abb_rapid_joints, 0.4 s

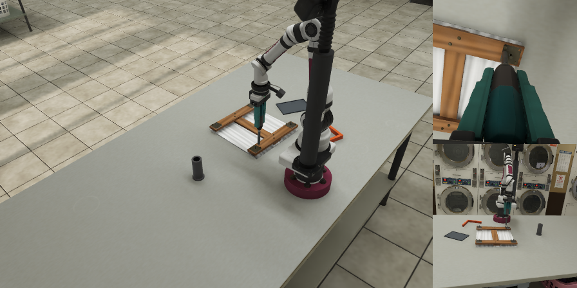R joints 5 2 136 -13 49 -23, 246 -23 158, 0 0 -100, -8 100 0, 27. Camera -442 906 975, 55 -55 -62, -73 -68 -5
MoveAbsJ [5.3,1.6,136.5,-12.7,49.1,-22.9], vmax, fine, tool0;
g_MoveTo 27.0;

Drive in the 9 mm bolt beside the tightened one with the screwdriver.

MoveAbsJ [5.4,1.5,136.5,-12.8,49.1,-22.8], vmax, fine, tool0;
g_MoveTo 0.0;
